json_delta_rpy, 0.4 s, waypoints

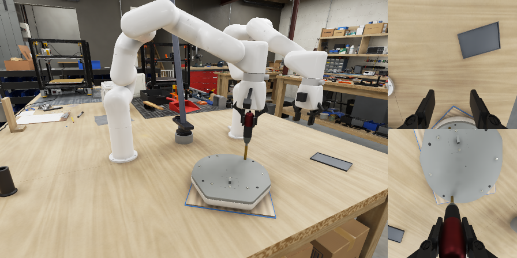R 378 113 217, 1 0 -100, -75 -66 0, 33. L 391 419 191, 0 1 -100, 100 0 0, 60. Camera 978 -419 456, -84 41 -34, 43 90 2

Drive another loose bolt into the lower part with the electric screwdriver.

{"right": {"position": {"x": -0.7, "y": -1.6, "z": 15.1}, "rotation": {"roll": -0.5, "pitch": 0.2, "yaw": -0.1}, "grip": 0.00}, "left": {"position": {"x": 0.0, "y": 0.0, "z": 0.3}}}
